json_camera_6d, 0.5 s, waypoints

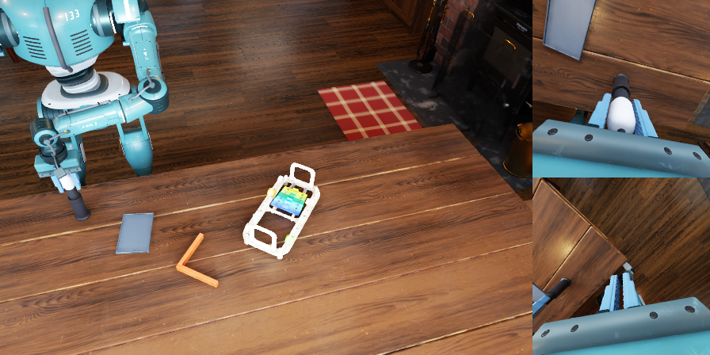R -881 -60 1179, -2 69 72, -95 -24 20, 8. L -585 26 1251, -2 69 72, -96 18 -20, 37. Base. Camera 1074, 2 -69 -72
{"right": {"position": [-0.881, -0.060, 1.179], "rotation": [-0.312, 0.681, -0.662, -0.950, -0.240, 0.201], "gripper": 0.008}, "left": {"position": [-0.585, 0.026, 1.251], "rotation": [0.270, 0.699, -0.662, -0.962, 0.180, -0.203], "gripper": 0.037}, "base": [0.000, 0.000, 0.000]}

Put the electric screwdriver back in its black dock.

{"right": {"position": [-0.881, -0.060, 1.179], "rotation": [-0.313, 0.681, -0.662, -0.950, -0.240, 0.201], "gripper": 0.009}, "left": {"position": [-0.585, 0.026, 1.251], "rotation": [0.271, 0.699, -0.661, -0.962, 0.180, -0.204], "gripper": 0.070}, "base": [0.000, 0.000, 0.000]}
